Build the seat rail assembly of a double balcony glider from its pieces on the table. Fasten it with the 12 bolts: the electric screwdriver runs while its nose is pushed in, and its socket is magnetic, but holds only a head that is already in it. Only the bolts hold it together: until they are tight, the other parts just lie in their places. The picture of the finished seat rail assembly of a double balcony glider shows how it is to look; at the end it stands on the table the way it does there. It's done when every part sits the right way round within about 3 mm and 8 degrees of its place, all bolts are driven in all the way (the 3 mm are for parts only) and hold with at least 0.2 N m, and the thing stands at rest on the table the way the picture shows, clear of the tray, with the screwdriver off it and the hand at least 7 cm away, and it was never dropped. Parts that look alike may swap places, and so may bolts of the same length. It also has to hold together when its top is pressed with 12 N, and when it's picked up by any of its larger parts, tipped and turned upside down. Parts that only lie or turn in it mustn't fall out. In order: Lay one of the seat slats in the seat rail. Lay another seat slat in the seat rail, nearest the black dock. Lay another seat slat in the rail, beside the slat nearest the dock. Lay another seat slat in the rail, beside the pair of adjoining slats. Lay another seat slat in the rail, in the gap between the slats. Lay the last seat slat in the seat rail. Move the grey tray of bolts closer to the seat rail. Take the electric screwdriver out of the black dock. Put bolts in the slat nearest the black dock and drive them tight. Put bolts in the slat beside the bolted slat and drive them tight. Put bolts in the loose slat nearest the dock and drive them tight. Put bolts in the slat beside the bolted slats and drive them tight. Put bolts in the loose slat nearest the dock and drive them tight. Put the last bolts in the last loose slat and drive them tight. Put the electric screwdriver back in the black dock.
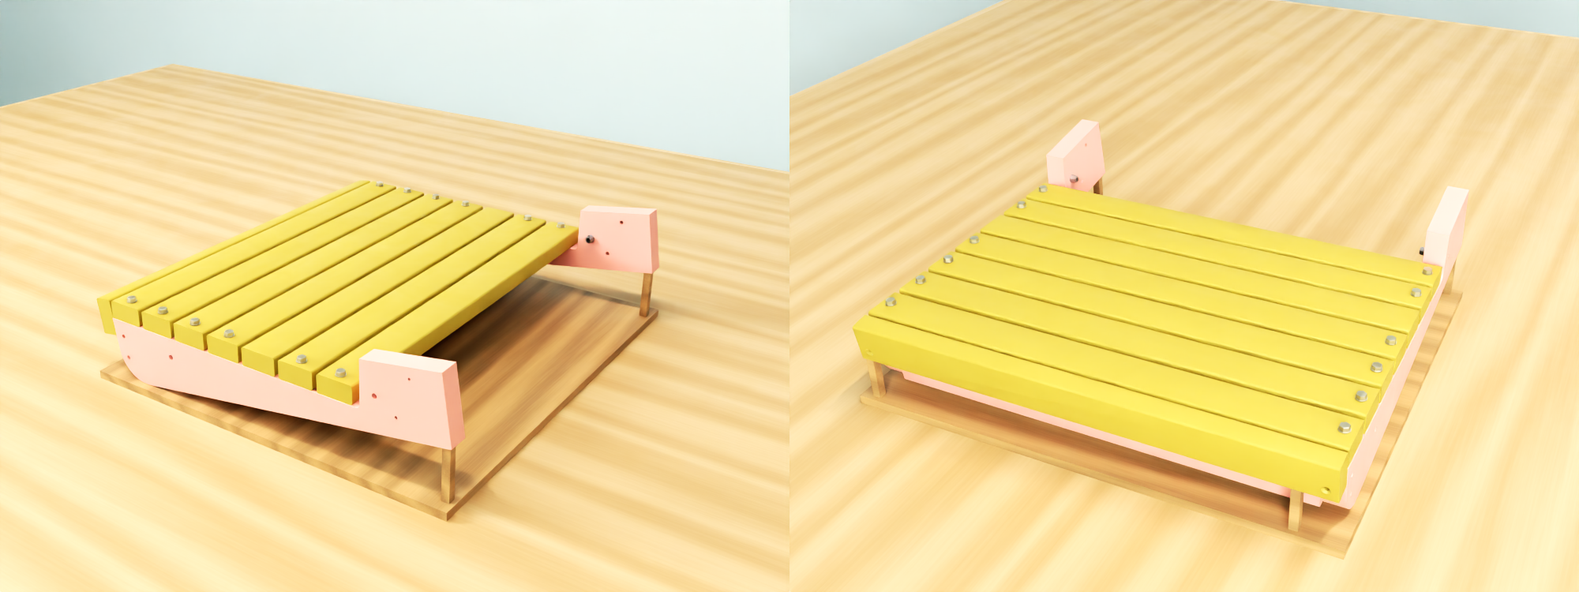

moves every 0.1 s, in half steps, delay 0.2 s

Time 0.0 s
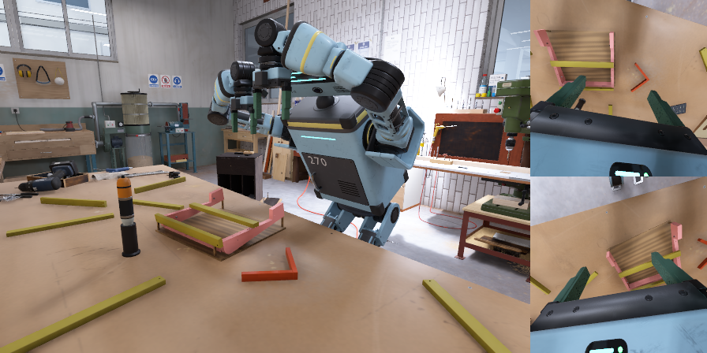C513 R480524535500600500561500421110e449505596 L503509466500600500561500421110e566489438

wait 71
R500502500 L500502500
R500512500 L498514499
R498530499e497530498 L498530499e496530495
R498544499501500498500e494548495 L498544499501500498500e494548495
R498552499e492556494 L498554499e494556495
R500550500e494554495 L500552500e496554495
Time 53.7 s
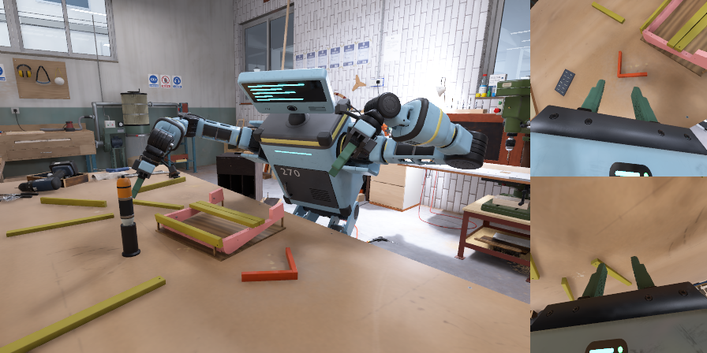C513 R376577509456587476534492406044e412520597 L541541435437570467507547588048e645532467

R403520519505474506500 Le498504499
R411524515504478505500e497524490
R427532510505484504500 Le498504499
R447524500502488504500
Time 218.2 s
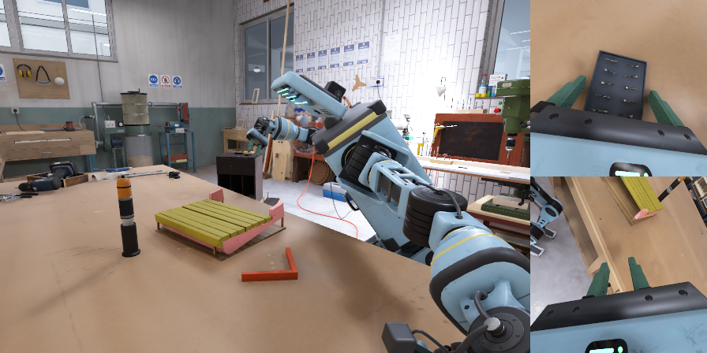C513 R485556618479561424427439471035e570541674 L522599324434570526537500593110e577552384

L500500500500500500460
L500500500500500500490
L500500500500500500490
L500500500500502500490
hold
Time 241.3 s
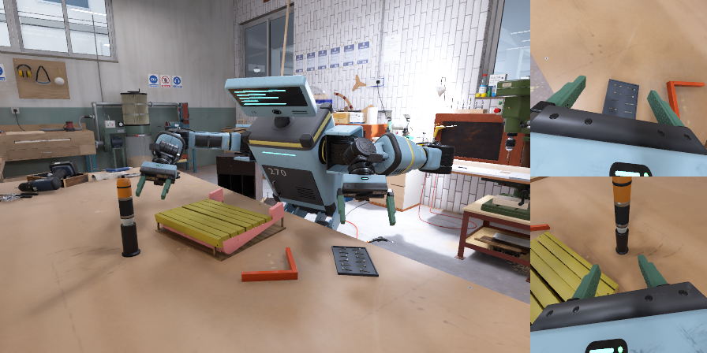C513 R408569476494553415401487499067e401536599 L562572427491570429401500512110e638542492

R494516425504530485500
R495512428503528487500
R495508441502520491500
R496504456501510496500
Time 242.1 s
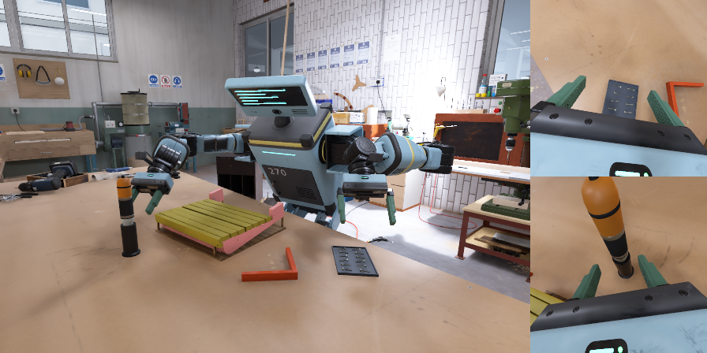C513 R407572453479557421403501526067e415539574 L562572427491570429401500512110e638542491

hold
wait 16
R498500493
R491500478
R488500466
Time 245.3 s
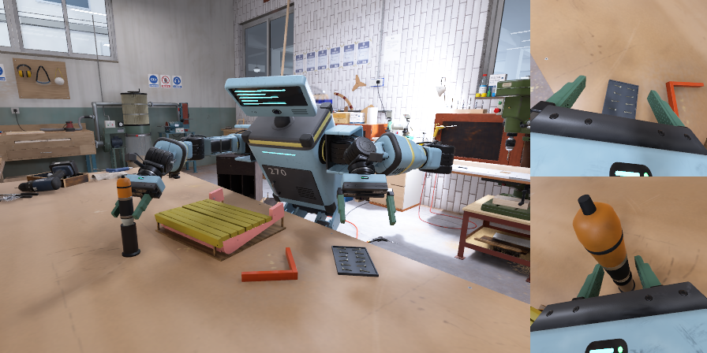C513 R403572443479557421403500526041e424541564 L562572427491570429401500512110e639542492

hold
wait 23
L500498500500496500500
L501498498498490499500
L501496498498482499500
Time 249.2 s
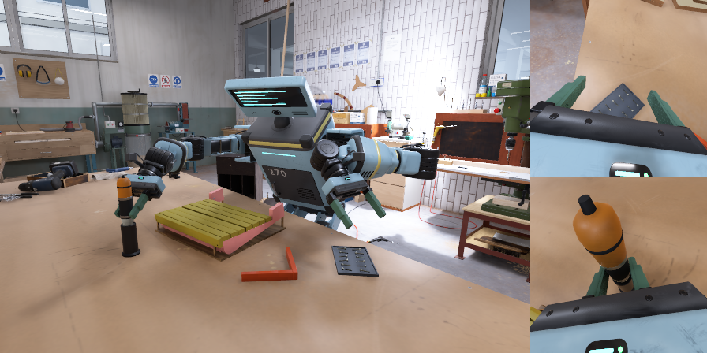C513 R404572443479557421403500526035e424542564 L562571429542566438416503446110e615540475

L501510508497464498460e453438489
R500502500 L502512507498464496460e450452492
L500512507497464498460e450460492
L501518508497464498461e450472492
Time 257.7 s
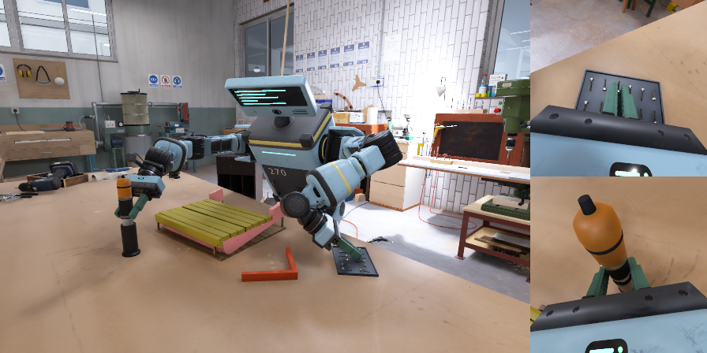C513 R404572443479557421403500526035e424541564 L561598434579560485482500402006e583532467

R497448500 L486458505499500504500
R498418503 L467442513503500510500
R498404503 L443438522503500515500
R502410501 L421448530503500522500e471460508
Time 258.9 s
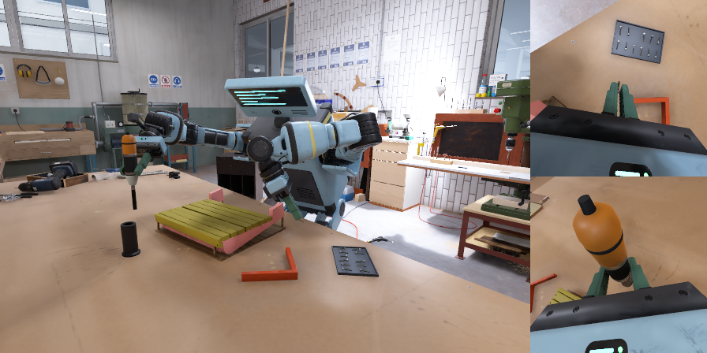C513 R406545459490557418401500512035e412528580 L517575451546589491483499401006e567518471

R520502609500470500500 L394494537506500532500
R520500609501470498500 L392494538506500532500
R522502610501470498500e467516598 L391494540506498532500
R522504610500470500500 L393496541504498531500e453502515
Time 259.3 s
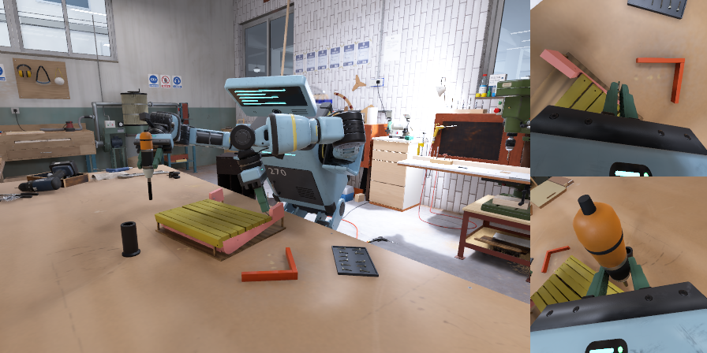C513 R410545482507557418400500491035e400532602 L493573459524597495483498401006e556518473

R520502609500470500500e483520595 L394494542504500531500
R519496610500470500500 L389490543504500534500
R518506612501470498500 L392498543506500532500
R519498610500470497500 L393494541504500531500
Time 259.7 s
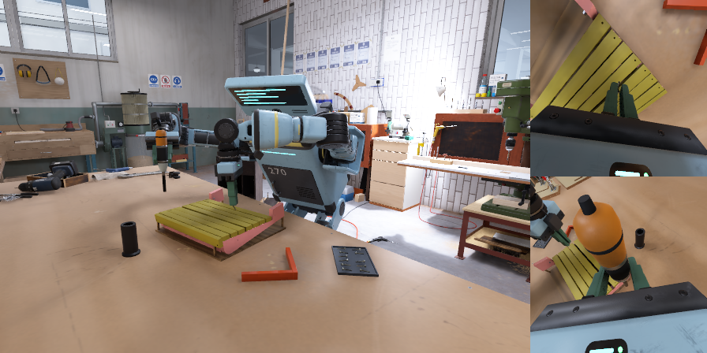C513 R414546506525557422405499469035e396536623 L469572468501600498485498401006e546520477

R520500611501472498500 L398500541504500531500e459504521
R519498600500474500500 L400504539504500534500e462496524
R515498585500476500500e510510563 L397502539504498534500
R510504566501482498500 L395508538504498531500e454516528
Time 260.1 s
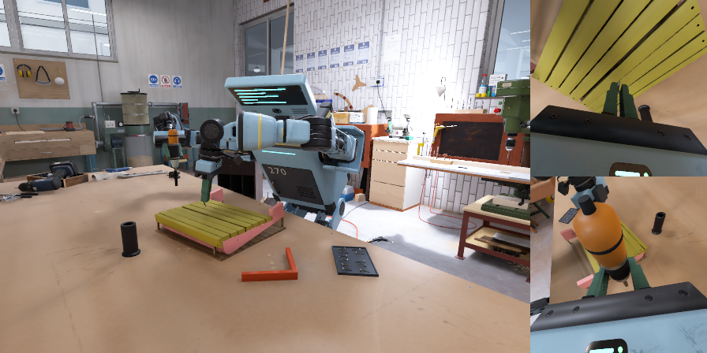C513 R418545529540557428413499451035e397539642 L446571477477597502485498401006e536520482

R508496546500488500500e509500534 L392504536504500531500
R506502525 L403512534502500530500e454528530
L418522528503500525500
L442510516501500518500
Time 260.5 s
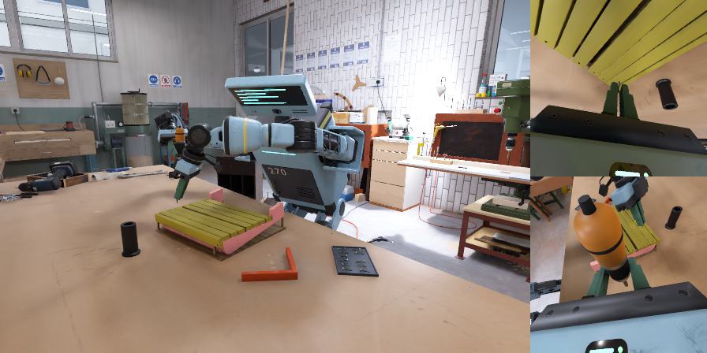C513 R420546540547558433418500443035e399540649 L424574486457590505486499401006e524526489

L467520510501500508500
L488516503499500504500
L499514502
L503510500
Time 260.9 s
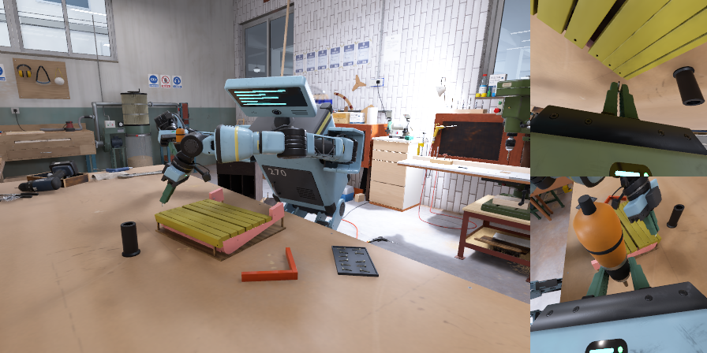C513 R420546540547557433418499443035e399540649 L415577489449586506486499401006e520530492

L503508500
L501508498
L501506498
L500506500
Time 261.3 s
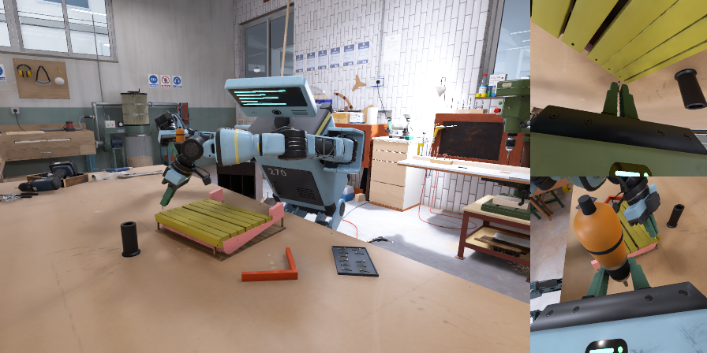C513 R420546540547557433418499443035e399540649 L415579488449586506486498401006e520531491

L500504500
hold
hold
hold
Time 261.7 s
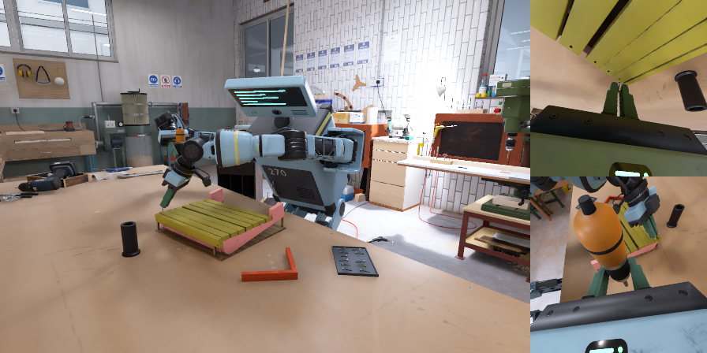C513 R420546540547557433418499443035e399540649 L415580488449586506486498401006e520531491

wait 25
L502502501
L503502500
L504504498
L503504500
L502504501
L499504502
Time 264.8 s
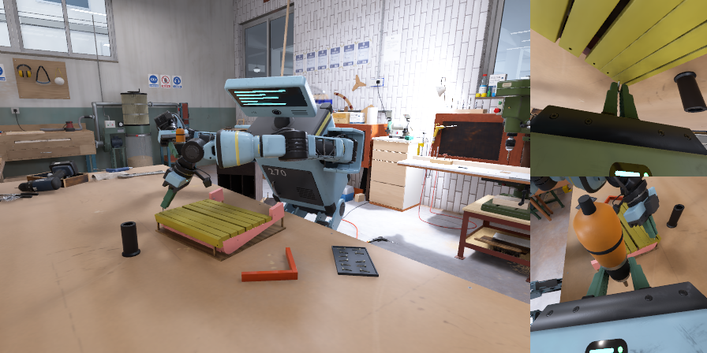C513 R420546540547557433418499443035e399540649 L416580488449586506486498401006e521532491

hold
L500504500
hold
L500504500
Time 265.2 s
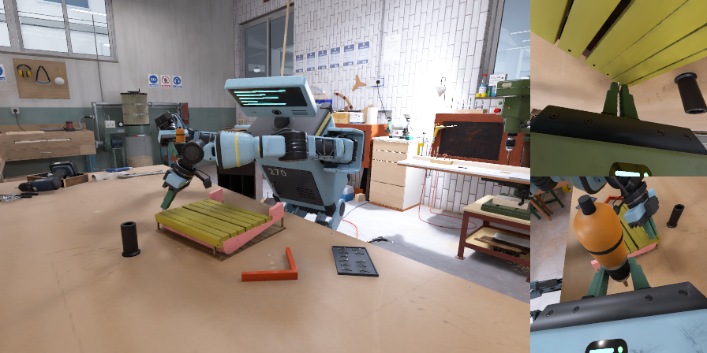C513 R420546540547557433418499443035e399540649 L416581488449586506486498401006e521532491

L501504498
L500506497
L500506497
L501506498
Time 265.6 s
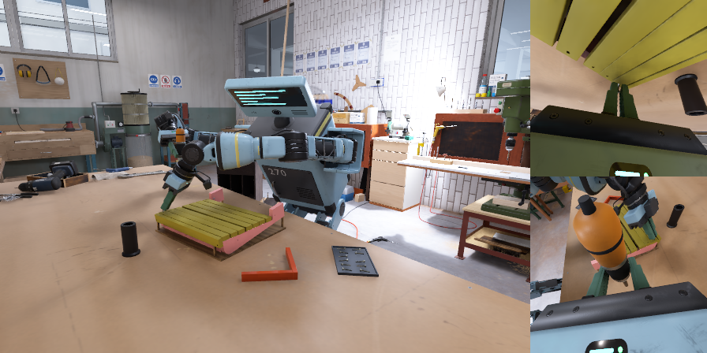C513 R420546540547557433418499443035e399540649 L416582488449586506486498401006e521533491

L501504498
L500504500
hold
hold
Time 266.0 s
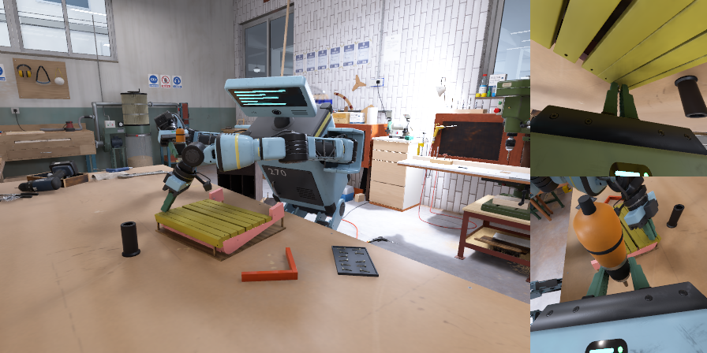C513 R420546540547557433418499443035e399540649 L416583488449586506486498401006e521533491

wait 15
L501500498500500500515
L501500498500500500505
hold
hold
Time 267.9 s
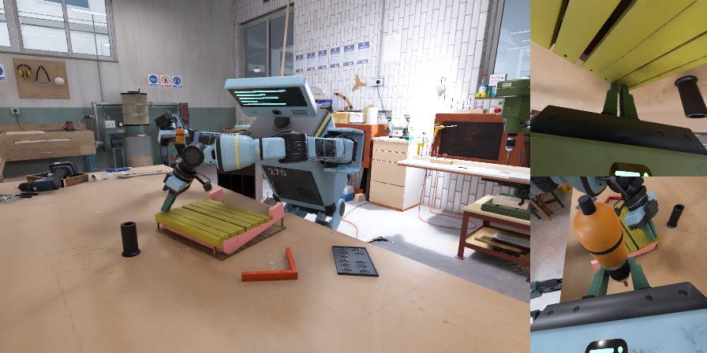C513 R420546540547557433418499443035e399540649 L416583488449586506486498401011e521533491

hold
hold
hold
hold
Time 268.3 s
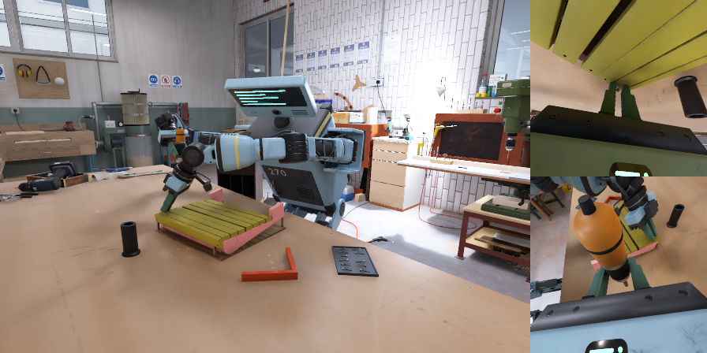C513 R420546540547557433418499443035e399540649 L416583488449586506486498401011e521533491

hold
hold
hold
hold
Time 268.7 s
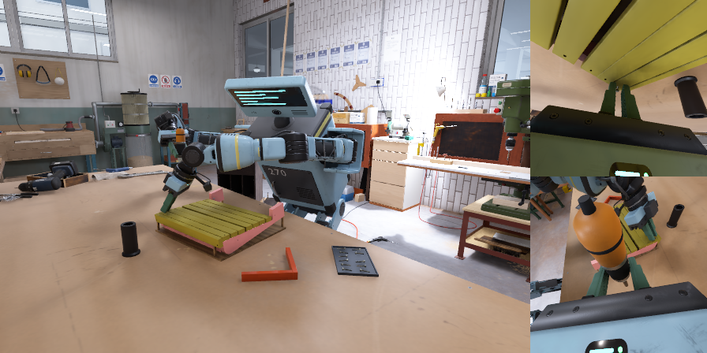C513 R420546540547557433418499443035e399540649 L416583488449586506486498401011e521533491

hold
hold
hold
hold
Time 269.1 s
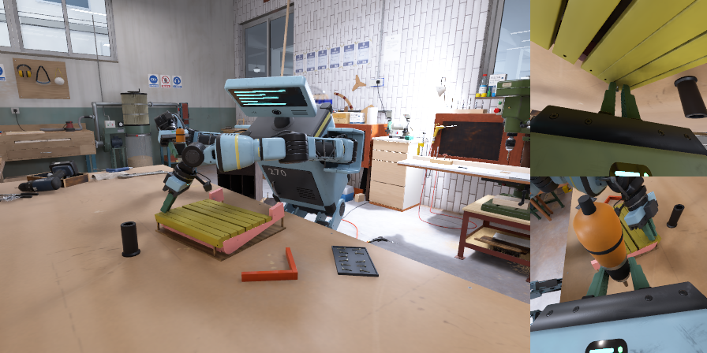C513 R420546540547557433418499443035e399540649 L416583488449586506486498401011e521533491

hold
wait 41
L500492500
L502476501
L512466497500500497505
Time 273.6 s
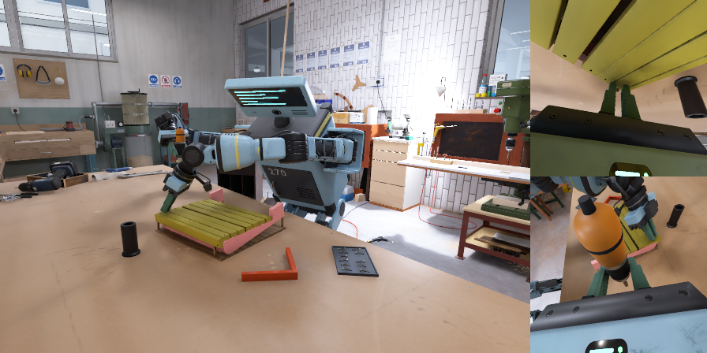C513 R420546540547557433418499443035e399540649 L416583488449586506486498401011e521533491

L535464484500500490500
L560470471499498482500
L584476459498498473497
L598484454496498469500
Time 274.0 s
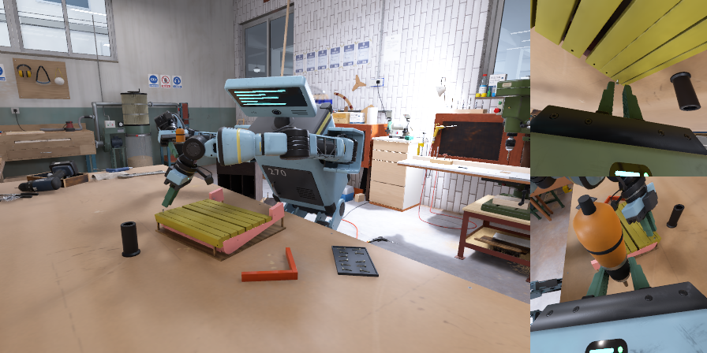C513 R420546540547557433418499443035e399540649 L421576485453588505486499401016e525527488

L603486451497500468500
L605488449498500466500
L605490449497498465500
L605492449496498466500
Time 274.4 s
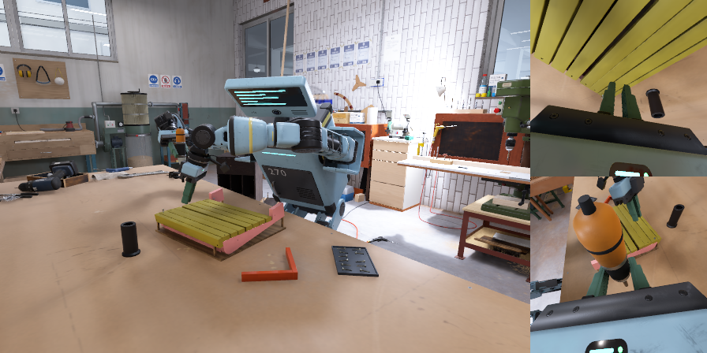C513 R420546540547557433418499443035e399540649 L442573476474596503487499401013e534521483

L607496446496498466500
L604502446497498465500
L603506448497498465500
L603504451498498466500
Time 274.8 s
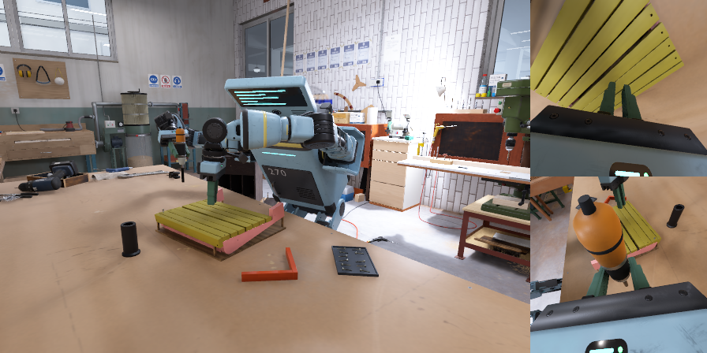C513 R420546540547557433418499443035e399540649 L464571464497600500489499401013e542518479

L603504451496500466500e531488489
Re500502497 L603504451496500466500
L602504452496498466500
L602512452498498466500
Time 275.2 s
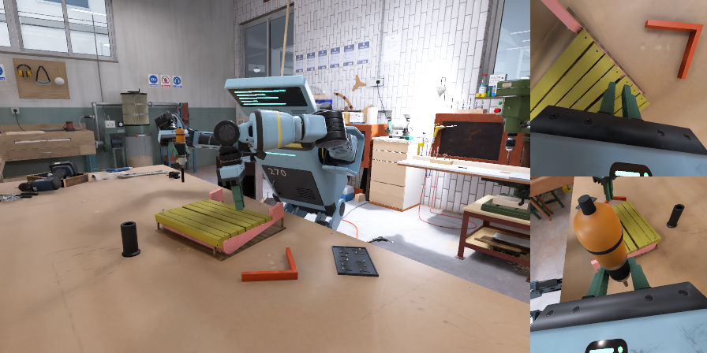C513 R420545539547557433418499443035e399539649 L486572454522597497489500401013e549516476

L597512453497498468500
L597518453496498466500
L595518452496500466500e519504492
L595518452497500468500
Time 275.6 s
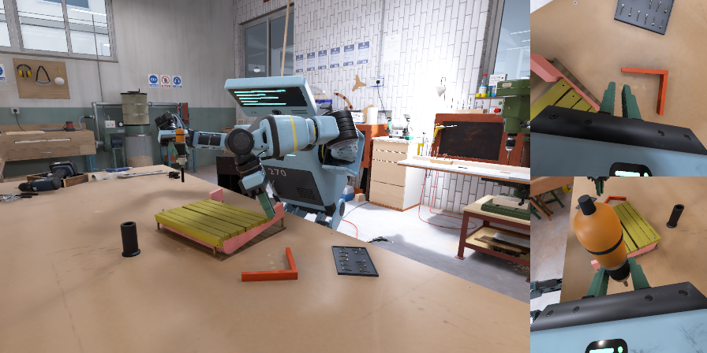C513 R420546540547557433418499443035e398540649 L508575444545589496491500400013e555518474

L595516452496498469500
L594522453496498469500
L588528454498498470500
L578540461498500473500
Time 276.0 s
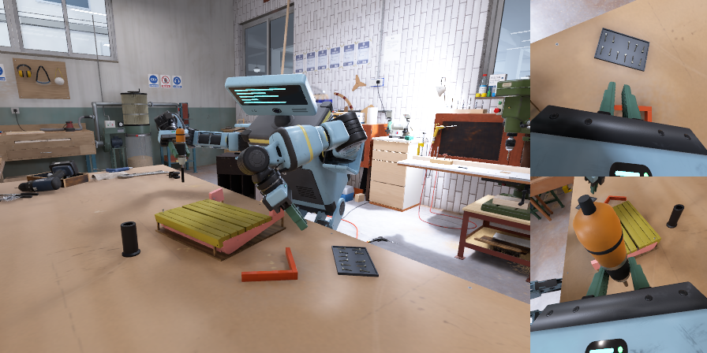C513 R420546540547557433418499443035e399539650 L529579433565575495492500400013e560521472

L567552468497500478500
L549554479497500485500
L527546491497500490500
L512532497
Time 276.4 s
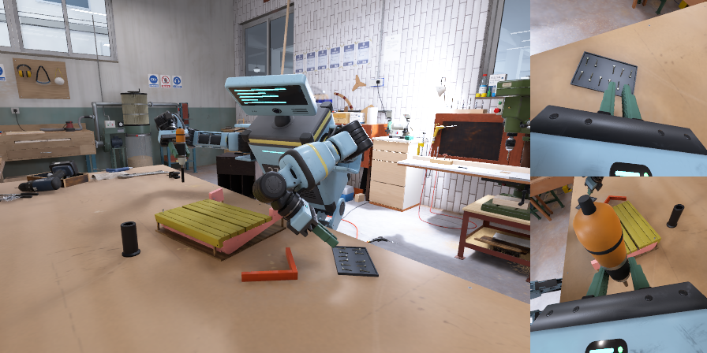C513 R420546540547557433418499443035e399539650 L545588425578562494493500400013e562528470

L503514500
hold
hold
hold
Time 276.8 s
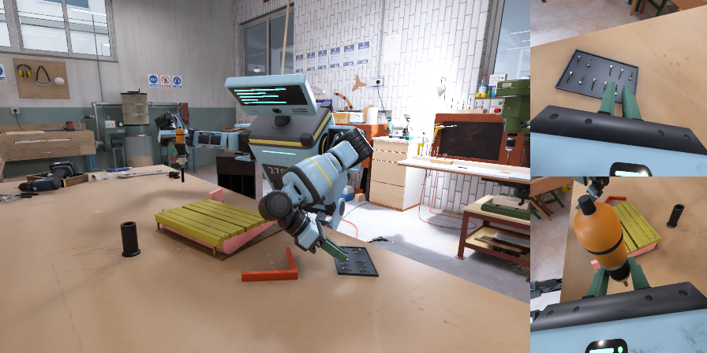C513 R420546540547557433418499443035e399539650 L548594425580560494493499400013e562531469

hold
L500500500
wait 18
L502502501
L504508501
L506512502
L506512502
L502510501
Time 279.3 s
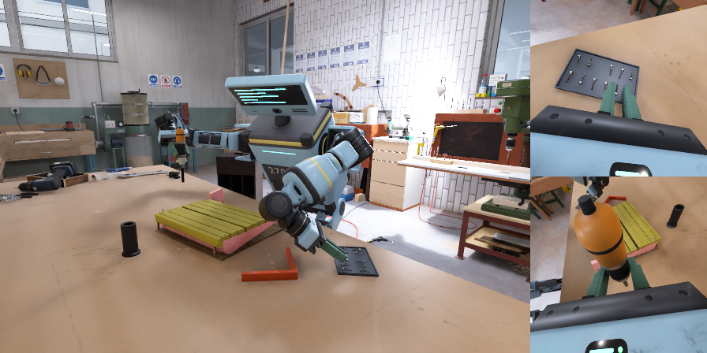C513 R420546540547557433418499443035e399539650 L548595425580560494493499400013e562531469

L502508501
L501508498
L501508498
L500508500
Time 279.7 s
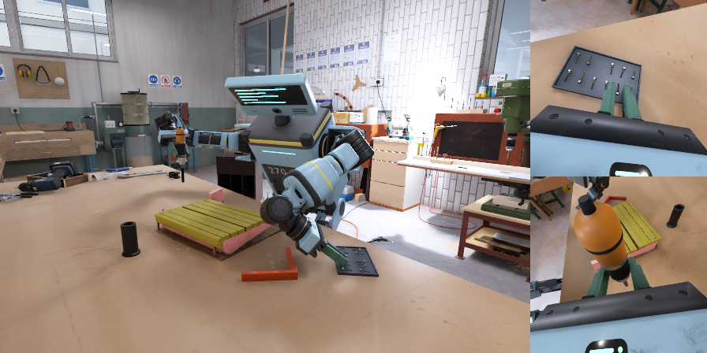C513 R420546540547557433418499443035e399539650 L548597425580560493493499400013e562532469

hold
L500500500
hold
hold
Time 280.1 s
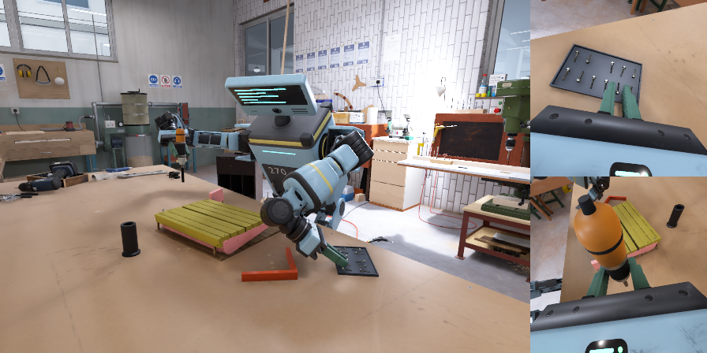C513 R420546540547557433418499443035e399539650 L549598425580560494493499400013e562533469

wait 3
L500500500500500500487
hold
L502500501
hold
hold
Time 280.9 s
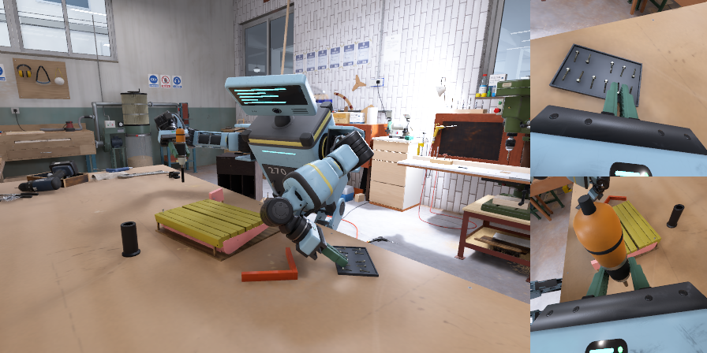C513 R420546540547557433418499443035e399539649 L549598425580560494493499400006e562533469

L500500500
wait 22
L500498500
L500486500502500501500
L497468500
L483448502504502508500
L468432503506506515500
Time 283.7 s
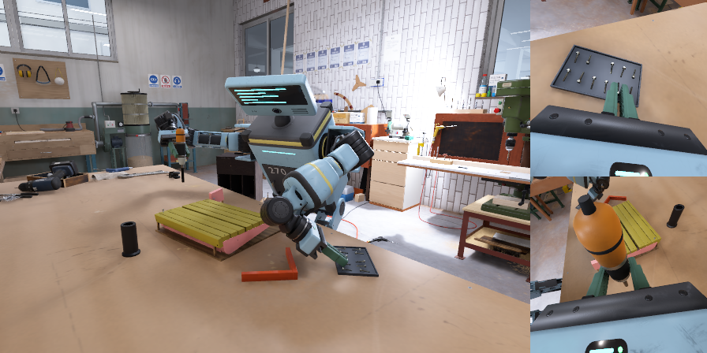C513 R420546540547557433418499443035e399539649 L549596425580560494493500400006e563531469

L452432506510510523500
L443444509511512529500
L440460509511512531500
L439470511513512533500
